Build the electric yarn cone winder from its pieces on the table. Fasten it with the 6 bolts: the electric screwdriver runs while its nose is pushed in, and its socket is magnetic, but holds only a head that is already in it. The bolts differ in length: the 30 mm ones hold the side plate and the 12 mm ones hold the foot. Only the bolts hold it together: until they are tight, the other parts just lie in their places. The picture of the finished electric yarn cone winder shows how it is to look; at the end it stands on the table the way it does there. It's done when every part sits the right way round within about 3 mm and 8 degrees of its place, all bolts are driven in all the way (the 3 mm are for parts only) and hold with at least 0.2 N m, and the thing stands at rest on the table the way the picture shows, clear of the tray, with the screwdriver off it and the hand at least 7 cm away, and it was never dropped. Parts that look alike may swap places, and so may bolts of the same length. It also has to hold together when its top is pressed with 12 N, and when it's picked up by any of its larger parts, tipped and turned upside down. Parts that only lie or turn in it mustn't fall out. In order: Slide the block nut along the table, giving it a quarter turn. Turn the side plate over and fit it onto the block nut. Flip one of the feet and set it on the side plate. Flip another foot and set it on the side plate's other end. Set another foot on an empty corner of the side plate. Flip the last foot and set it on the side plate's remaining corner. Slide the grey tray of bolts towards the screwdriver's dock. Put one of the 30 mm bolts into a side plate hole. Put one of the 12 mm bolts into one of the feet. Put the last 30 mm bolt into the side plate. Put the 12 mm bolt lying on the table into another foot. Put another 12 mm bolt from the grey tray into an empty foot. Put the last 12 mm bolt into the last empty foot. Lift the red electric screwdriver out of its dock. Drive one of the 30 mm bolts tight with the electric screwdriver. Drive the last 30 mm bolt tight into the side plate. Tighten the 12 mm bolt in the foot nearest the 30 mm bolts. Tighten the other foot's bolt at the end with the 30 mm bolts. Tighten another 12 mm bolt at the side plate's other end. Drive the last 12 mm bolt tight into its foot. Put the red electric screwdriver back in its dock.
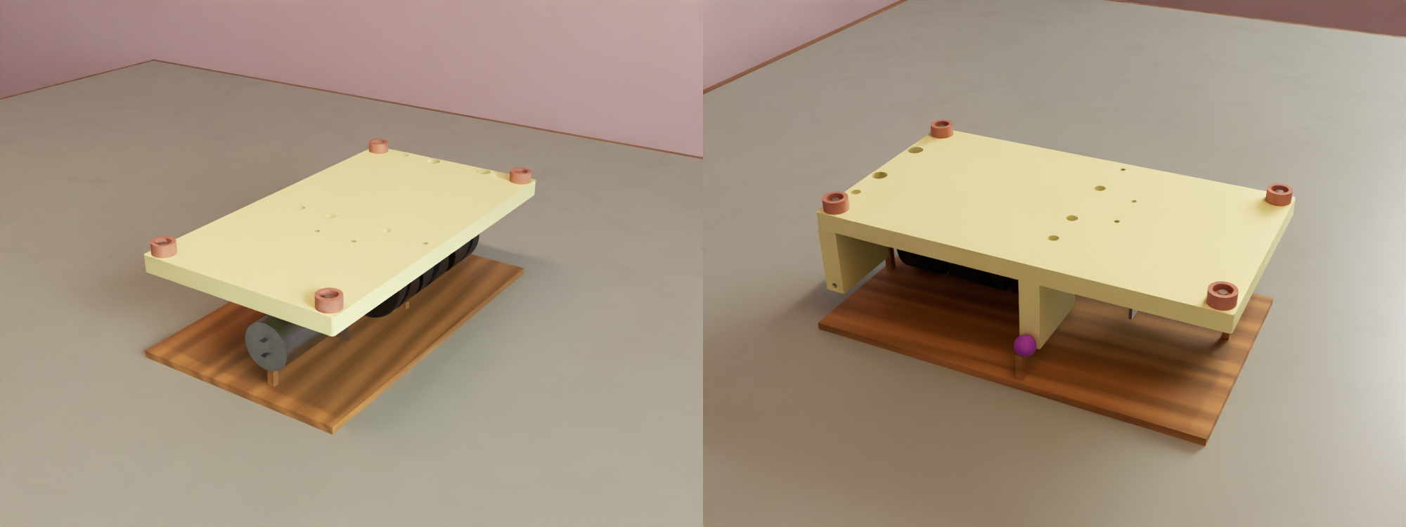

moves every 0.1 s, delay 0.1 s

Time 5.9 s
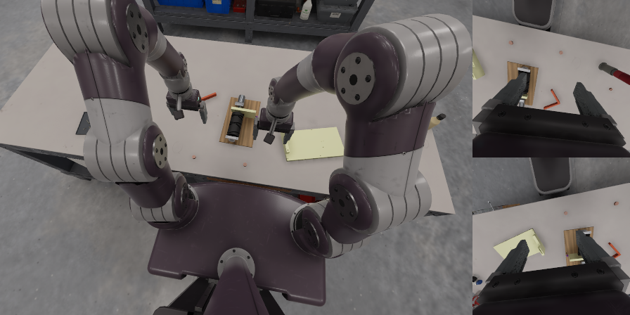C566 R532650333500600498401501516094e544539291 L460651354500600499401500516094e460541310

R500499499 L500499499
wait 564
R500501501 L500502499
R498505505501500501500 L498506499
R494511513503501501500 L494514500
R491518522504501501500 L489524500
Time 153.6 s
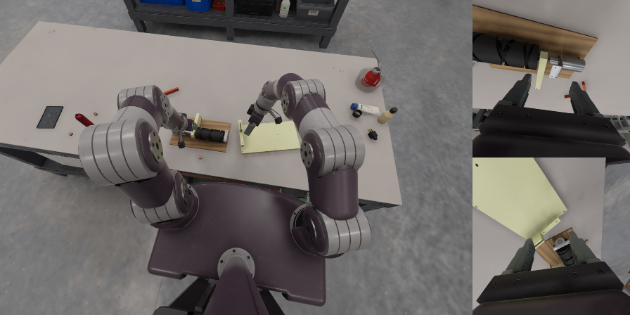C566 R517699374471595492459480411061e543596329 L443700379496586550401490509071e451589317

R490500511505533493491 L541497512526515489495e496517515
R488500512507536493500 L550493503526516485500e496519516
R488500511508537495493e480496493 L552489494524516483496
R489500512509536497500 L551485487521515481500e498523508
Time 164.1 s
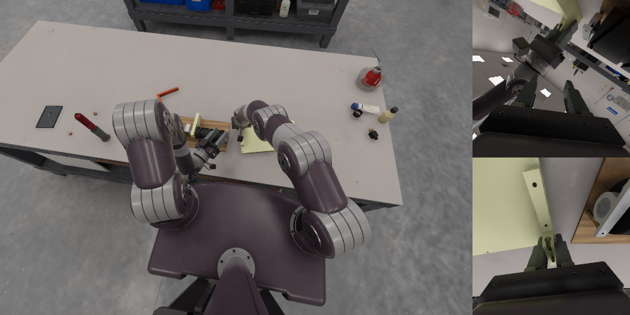C566 R507723390497594533401500490020e527618327 L486690365557501582423535553052e452621323

R503487506500503504500
R504480510500504507500
R505472512500505509500
R507467515501506511500
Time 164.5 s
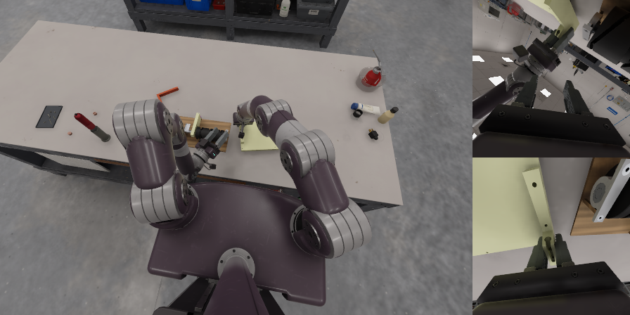C566 R508718393491594532400493494020e529614328 L486690364557501582423535553052e452621323

R509465517501507512500
R509463519501508513500
R509460520501509514500
R510460520502509515500
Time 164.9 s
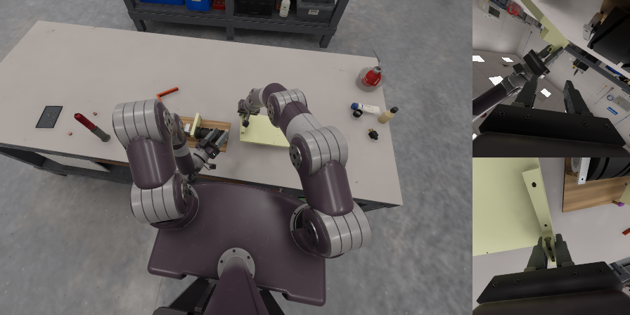C566 R511704401477591535404474504020e535606330 L486690364557501582423535553052e451621323

R511461519502509515500
R512461519503510516500
R513462518503510516500 L502499499
R513463516503510516500 L506499502
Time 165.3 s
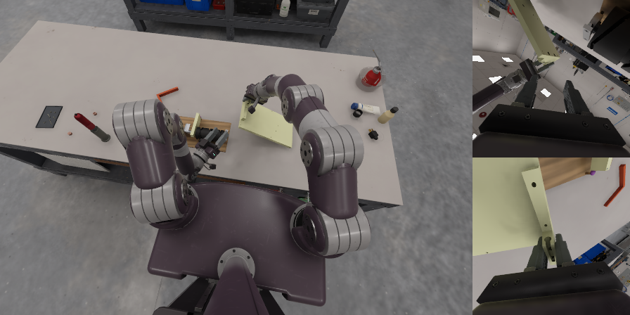C566 R515689409462582542413452515020e544600329 L486690364557501582423535553052e451621322

R514465514504509516500 L512499506
R514466513505509516500 L523498512
R514467512505510516500 L533498517
R515469511505510516500 L539498520
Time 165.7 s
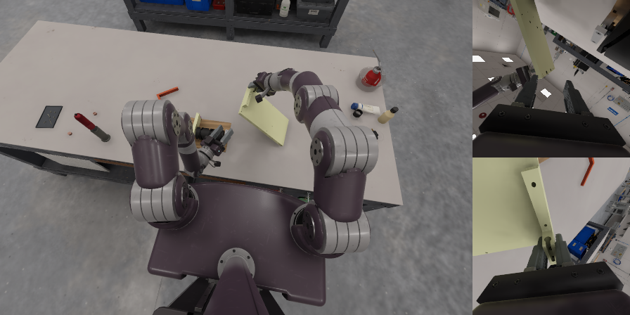C566 R521673417449567554432430523020e552597326 L495690370557501582423535553052e462621325

R514472508506509516500 L539498521
R512474507507509516500 L535499521
R512476506507510516500 L528499520
R511478505508510516500 L518499516
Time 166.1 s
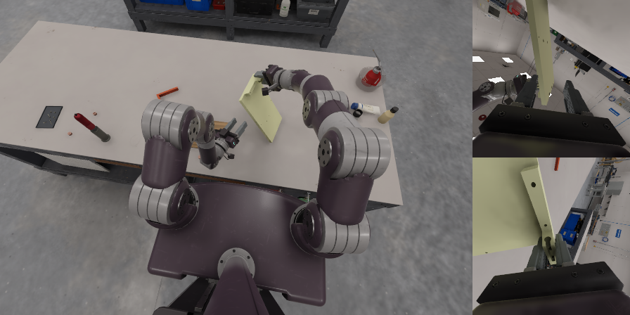C566 R526664420444551565450417523020e556598323 L508690378557500582423535553052e473621326

R511480503508509515500 L510499512
R509485501506507512500
R506488500504505509500 L501499501
R503493499502503505500
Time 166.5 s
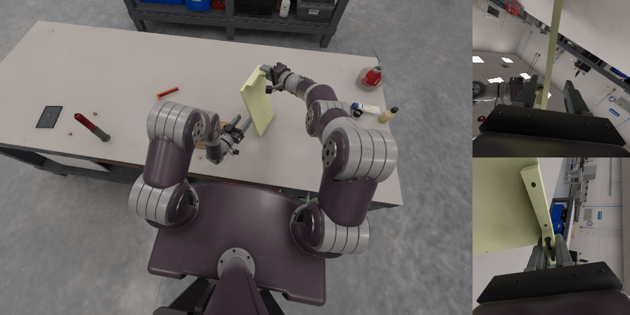C566 R531657422444533576469406518020e558602318 L512690382556501583422535553052e477621326

hold
hold
R500497498498500500500
R500497498
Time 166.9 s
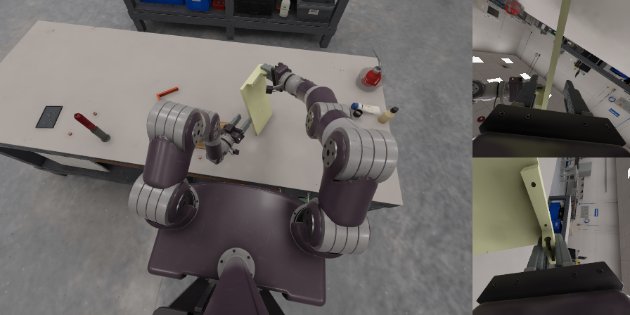C566 R531656422445530578472405517020e559603317 L513690383556501583422535553052e477621326

R500497498499500501500
hold
hold
hold
hold
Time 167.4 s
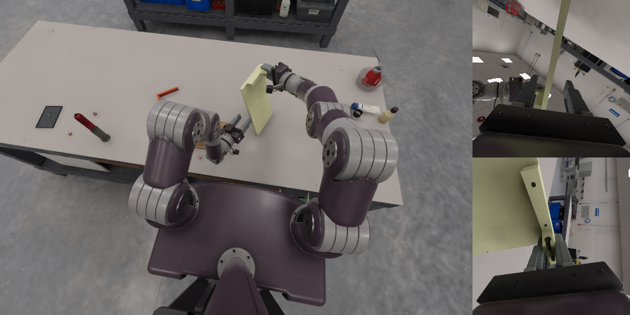C566 R532656422445531578472406518020e559602317 L513690383556501583422535553052e477621326

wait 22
L501498501500499501500
L504497504500498501500
L508496508500497500500
L512496513500497500500
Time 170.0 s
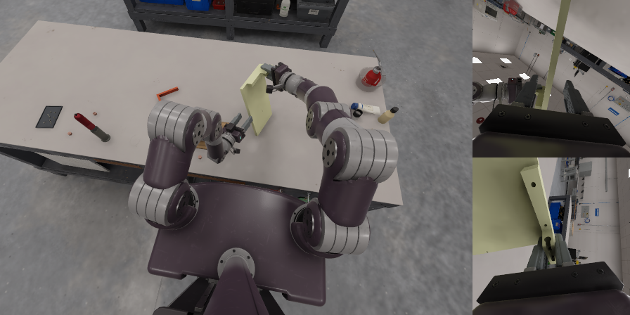C566 R532656422445531578472406518020e559602317 L514689385554501584421534551052e479620326

L513497517
L513497519500499501500
L513499520
L513499520
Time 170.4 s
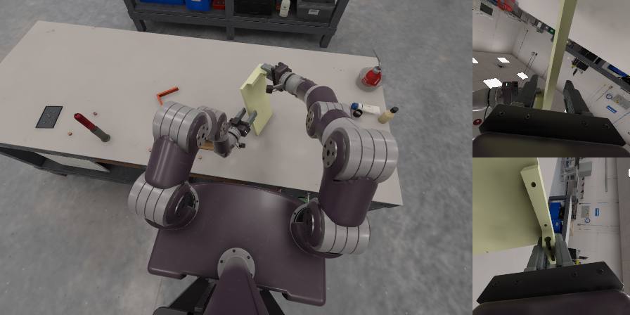C566 R531656422445531578472406518020e559602317 L519688392553502585420534549052e482621327

L511499518
L508499513
L504499507
L501499502
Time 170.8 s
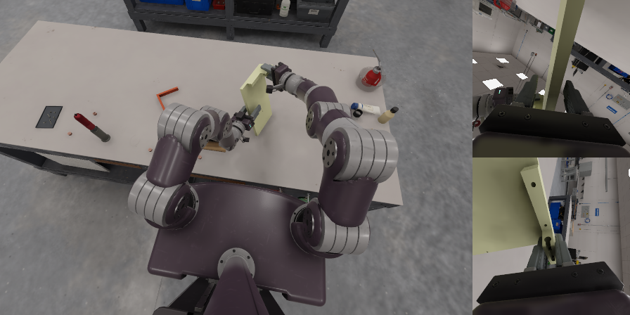C567 R531656422445531578473406518020e558602317 L524689399553501585420533549052e484623329

hold
hold
L500498498500500500460
L500498498500500500460
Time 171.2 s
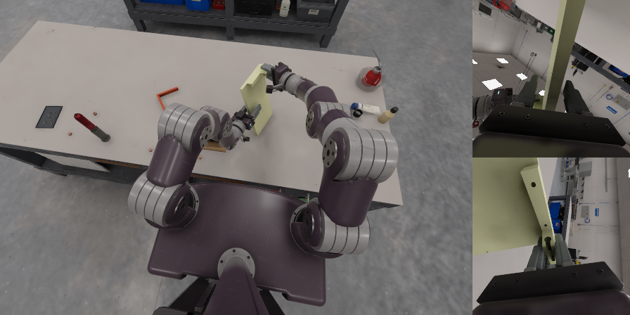C566 R531656422445531578473406518020e559602317 L524689400553502585420534549047e484623329

L500499499500500500460
L500499499500500500482
R499498498
hold
hold
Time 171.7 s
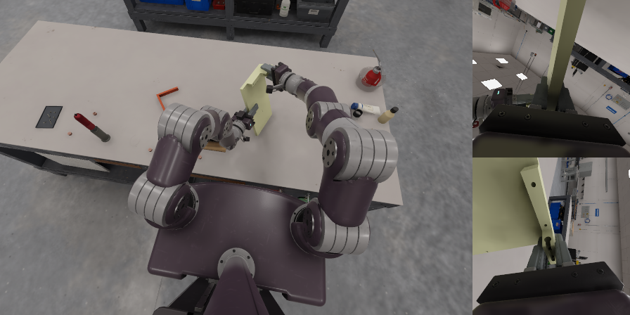C566 R531657422445531577472406518020e559602317 L524689400553502585420534549018e484623329

hold
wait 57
R499498498500500500524
hold
hold
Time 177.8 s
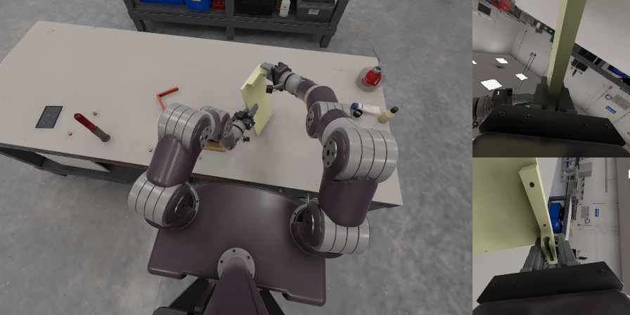C566 R531656423445531578472406517042e559602317 L524689400552502585419534549018e484623329

hold
R501500496
R504498492
R508494486
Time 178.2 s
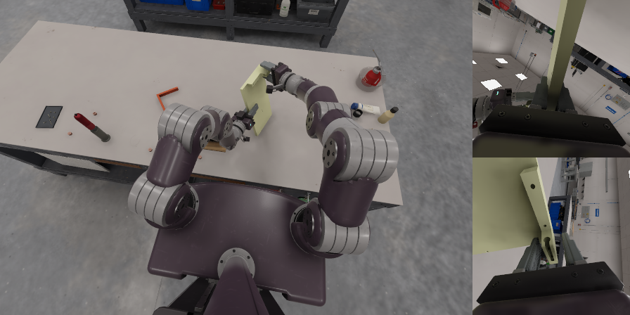C566 R532656422445531577472406518044e559602317 L524689400552502585419534549018e485623329

R514491478
R519488472
R522488469
R522491466498499497500
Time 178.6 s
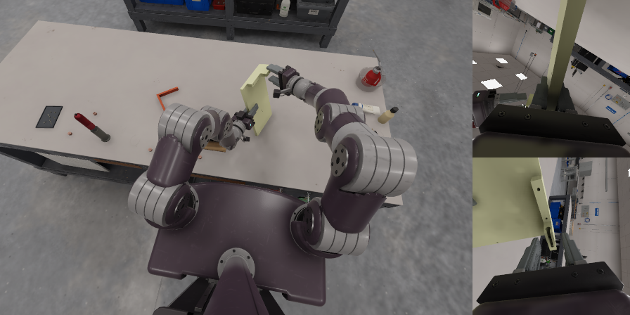C566 R538652413445531578472406518044e561596311 L524689400552502585419534549018e485623329

R524497462495498491500e510469483
R525502458492496486500 L501497497501500501500
R527506456490495484500e509465484 L507496494504500505500
R528509453489495482500e508467485 L513496489507500509500
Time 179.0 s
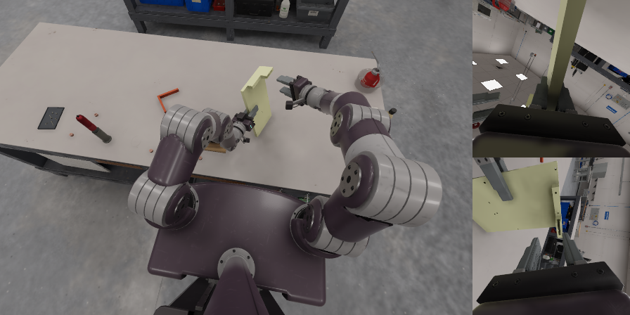C566 R549655397448544573459412524044e565587302 L525692400552502585419532549018e485626329

R528507454489494482500 L520495486509501513500
R528508453488493482500 L523496483510501515500
R529508453488492483500 L524497482510501516500
R529506454488492483500 L523498483510501516500
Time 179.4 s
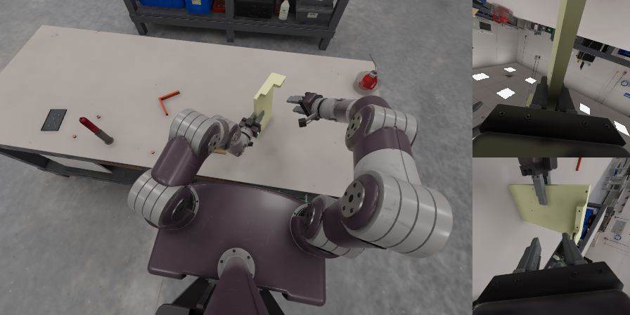C566 R561663378457566561436430531044e567579295 L533694395552501586415508552018e490629326

R528506454487492483500 L523500483509501515500
R526506453487492483500 L523501483509501515500
R527506453487491484500 L523503483510501516500
R528506453486491485500 L523505482510501516500
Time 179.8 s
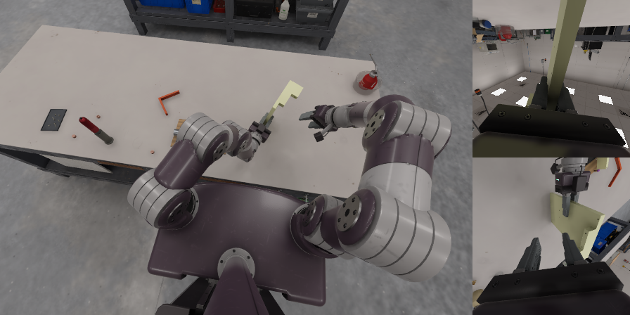C566 R573666359469584544419452533044e569569289 L543695388552501585417479551018e498630321

R528506452485490485500 L523507483509501516500
R528505452485490485500 L522508484509501515500
R529504453485490486500 L521510484509501515500
R528504454485490487500e508486502 L520511485509501515500
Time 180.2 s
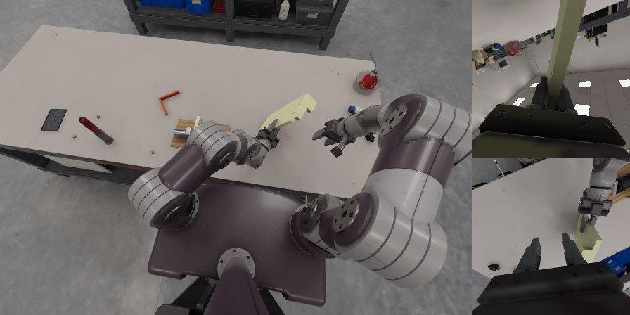C566 R585668339483596523407476528044e570563285 L553699382552500585426451546018e504634315

R526504454485491488500 L520513485509501514500e512517490
R523503459486492489500e505493500 L518514486509501514500
R517502470489494492500 L517514486510501515500
R510499482493496495500 L515508489509501514500
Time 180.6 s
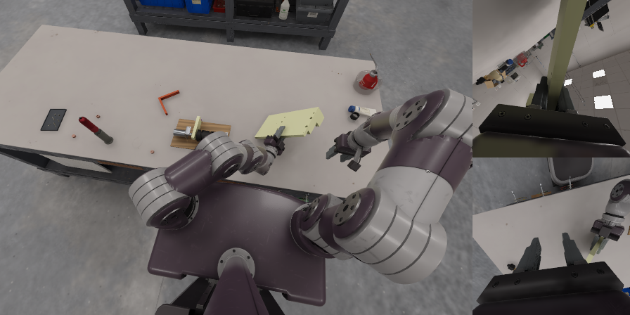C566 R596670322496600503402495518044e572558284 L561706376552501585441428537018e509641310

R504500490496498497500 L509495493510501514500
R500499496 L501481498511501514500
L492476501511499512500
L482478503510497510500
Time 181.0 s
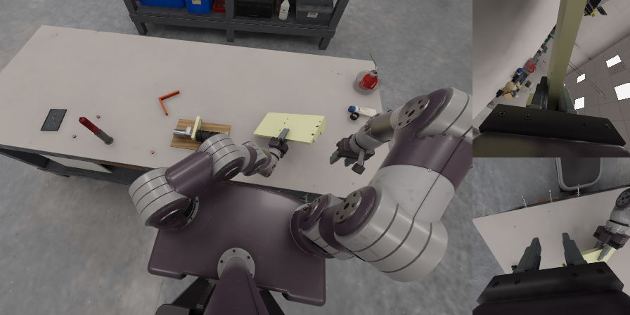C566 R598670319499600499401499516044e573558284 L564705374553504585462412528018e511640308

L470483505509496508500
L461488507507494506500
L455491508506493505500
L454490508506492505500
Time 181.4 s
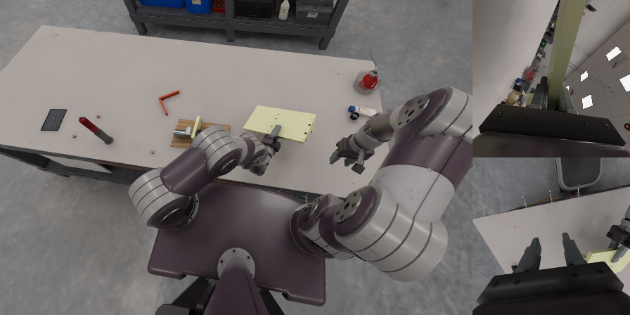C566 R598670319499600498401500516044e573558284 L551700376546504588472406518018e510632311

L454491508506492505500
L454491507506492505500e481497508
Re500500500 L454491507505493505500
L454491507505492506500
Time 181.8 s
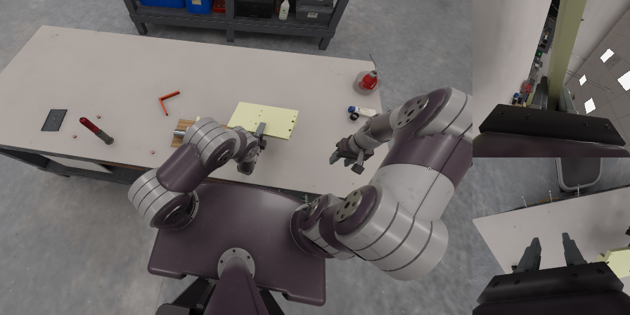C566 R598672319499600498401500516044e573559285 L532699379537503593480403511018e504630315

L452493507505492506500
L453491507505492506500
L453492507504492506500
L453492506504492506500
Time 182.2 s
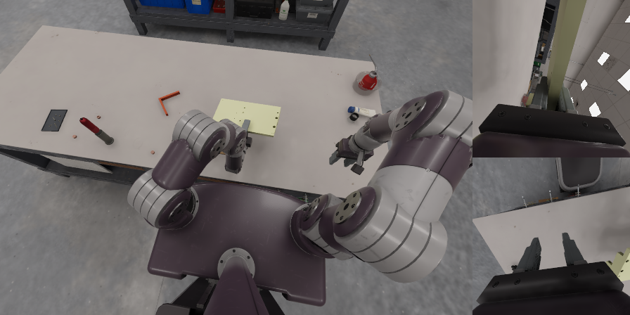C566 R598671319499600498401500516044e573559284 L511697382526503597491401506018e493626321

L454492506505493506500
L458492505504493506500
L468493504503494504500
L480494502503496502500
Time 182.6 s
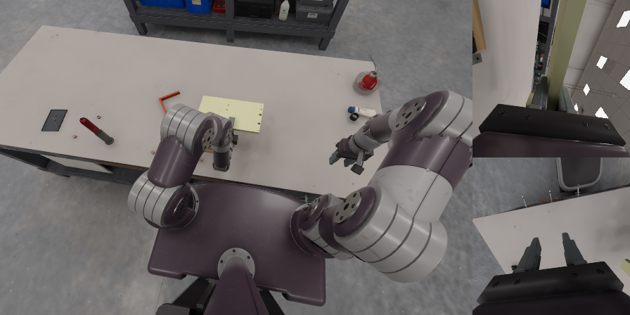C566 R598671319499600498401500516044e573559284 L494695384517503599499400504018e484625326

L491495501
hold
hold
L500496499503500500500
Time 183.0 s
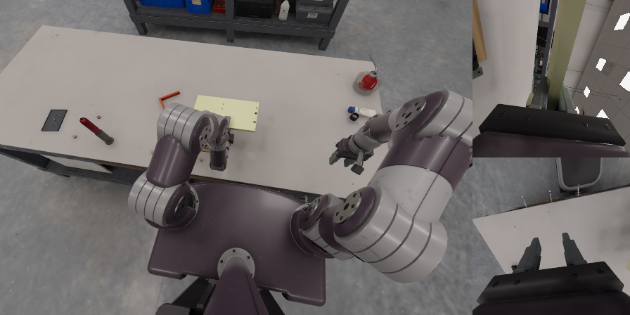C566 R598671319499600498401500516044e573559284 L492695385515503599500400503018e483625326

L500497499504500500500
L500497499
hold
hold
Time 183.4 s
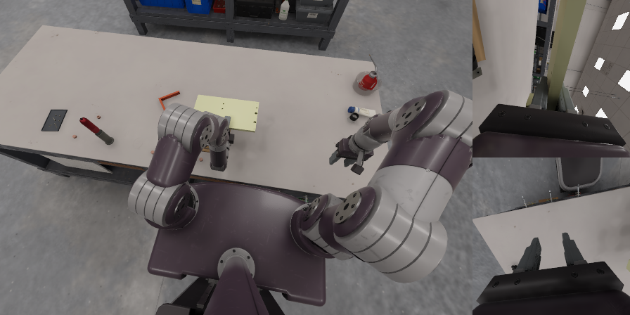C566 R598671319499600498401500516044e573559284 L492694385515501599500400501018e483625326

hold
L499497499503500500500
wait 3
L500496498
hold
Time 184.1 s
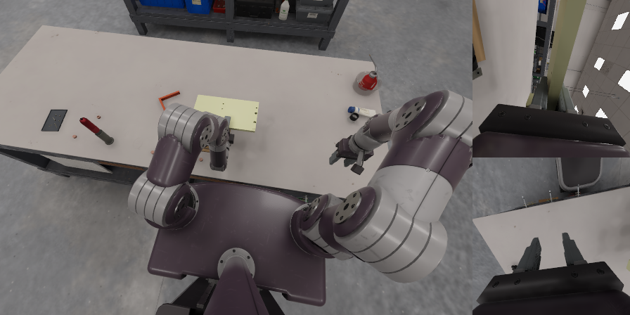C566 R598671319499600498401500516044e573559284 L492695385515501599500400501018e483626326

hold
hold
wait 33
L499491499
L499484499
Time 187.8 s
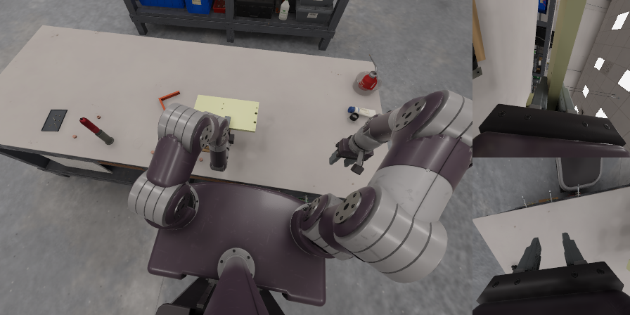C566 R598671319499600498401500516044e573559284 L492694385515501599500400501018e483625326

L500479499
L500479499
L500485499
hold
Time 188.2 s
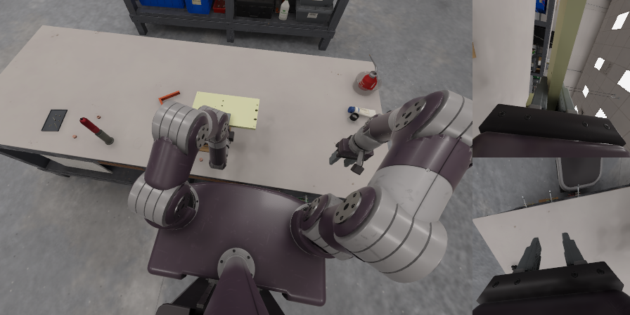C566 R598671319499600498401500516044e573559284 L492687384515501599500400501018e483619326

hold
hold
hold
hold
B499503500
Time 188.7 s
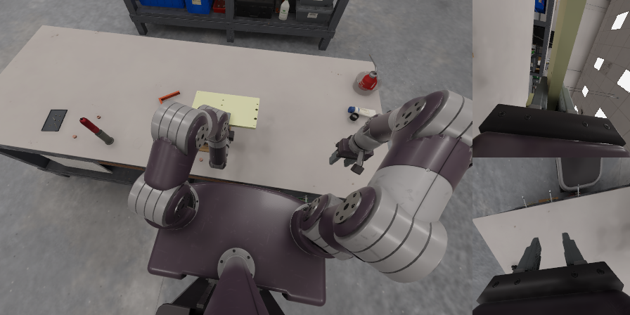C566 R598671319499600498401500516044e573559284 L492687384515501599500400501018e483618326

B494514500
B488528500
L494496498503500500500 B483541500
B480549500
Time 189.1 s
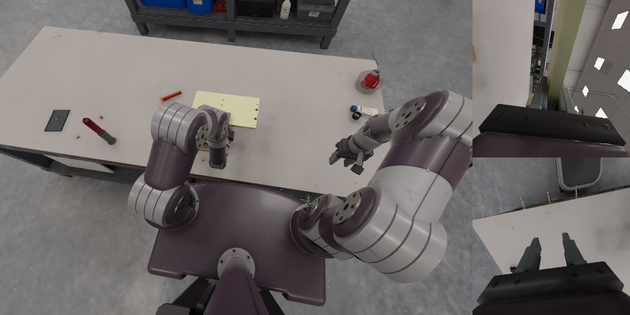C567 R596672318499600498401499516044e569559283 L490687384515501599501400501018e479618325

B478553500
B479550500
B482542500
B488530500
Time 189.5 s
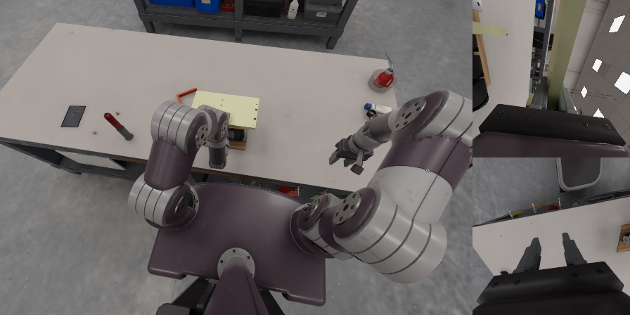C566 R599671319500600499401500516044e575559284 L493687385515501599500400501018e485618327

B494516500
hold
hold
hold
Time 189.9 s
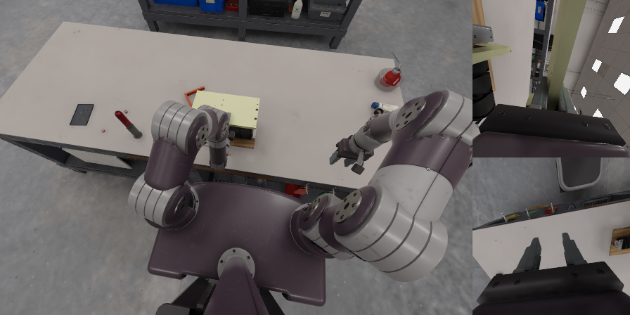C566 R599671319500600498401500516044e575559284 L493687385515501599500400501018e484618326

hold
hold
hold
hold
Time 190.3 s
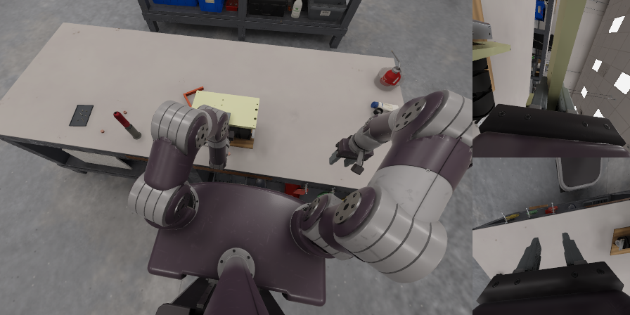C566 R598671319499600498401500516044e573559284 L492687384515501599501400501018e483618326

hold
hold
hold
L499497498
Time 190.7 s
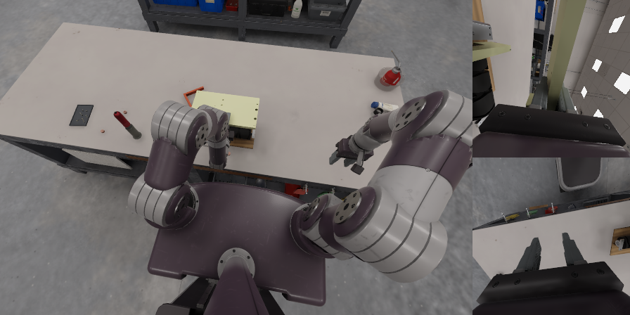C566 R598671319499600498401500516044e573559284 L492687385515501599501400501018e483618326

hold
R499503499 L499501499
R500510499e500512501 L500508500
R500516499e499519499 L500515499
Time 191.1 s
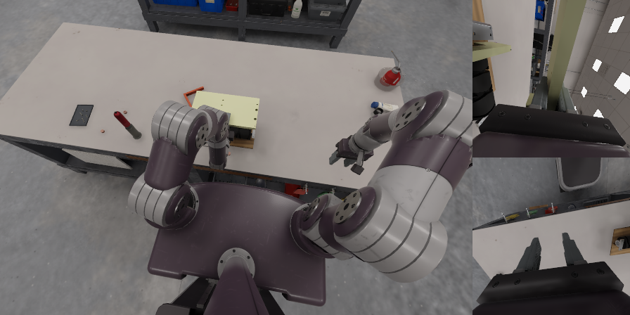C566 R598672319499600498401500516044e574559285 L492688385515501599500400501018e483619327

R499517498 L500515498
R499511498e500512500 L499508499
L499501499
hold
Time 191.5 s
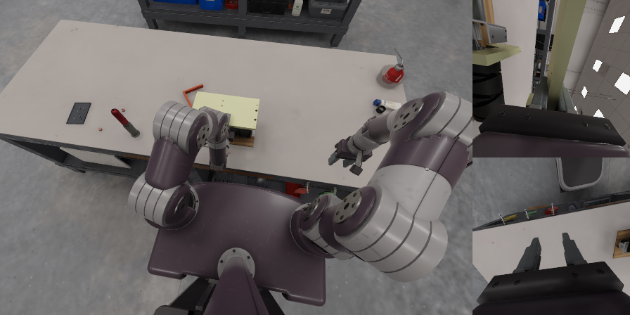C566 R598673318499600498401500516044e573560284 L492689384515501599501400501018e483620326

hold
hold
hold
hold
hold
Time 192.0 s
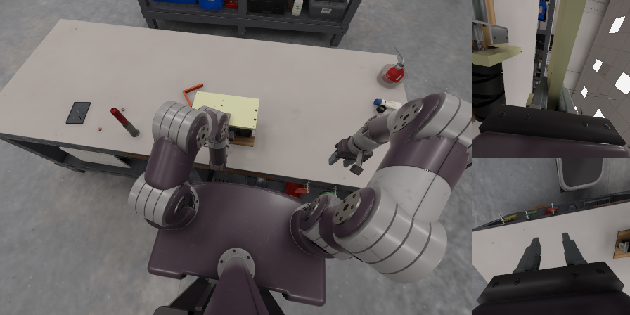C566 R598672318499600498401500516044e573560284 L492688384515501599501400501018e483620326

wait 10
L500497499
L500501499
L500506499503500500500
L501511498
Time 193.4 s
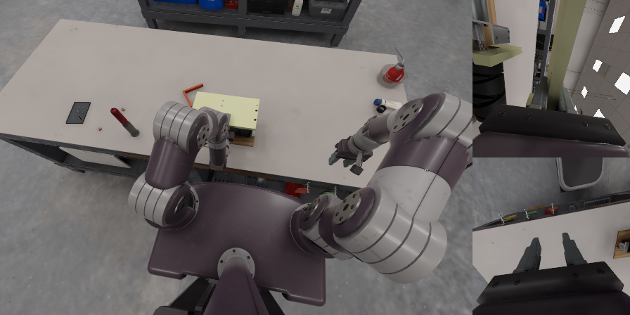C566 R598672319499600498401500516044e573560284 L492690385515501599500400501018e483620326

L501515498503500500500
L501516497503500500500
L501516497
L501514497
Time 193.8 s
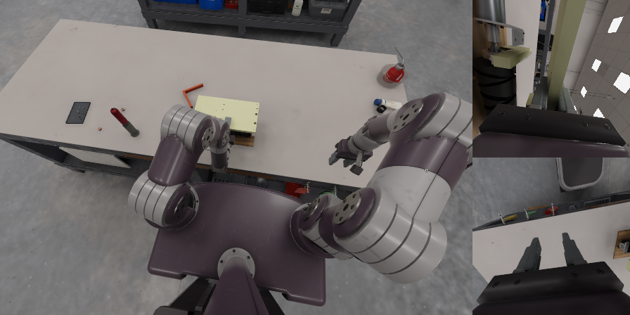C566 R598672318499600498401500516044e573560284 L493697384515499599500400499018e483628325

L500512498503500500500
L500510498
L500509498
L499508498
